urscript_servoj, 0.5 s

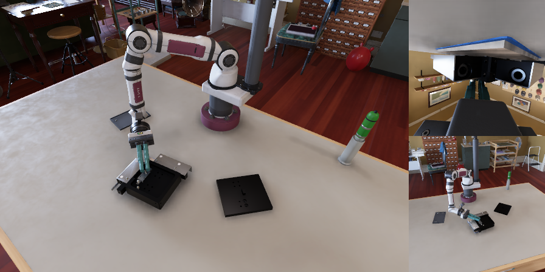R joints 36 67 109 62 98 -26, 422 -9 67, 61 78 -14, -78 62 0, 6. Camera 693 424 652, -59 -43 -68, -60 80 1
servoj([0.6247, 1.1716, 1.8999, 1.0830, 1.7137, -0.4454])
rq_move(236)

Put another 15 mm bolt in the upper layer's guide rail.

servoj([0.6246, 1.1778, 1.8958, 1.0839, 1.7131, -0.4464])
rq_move(255)
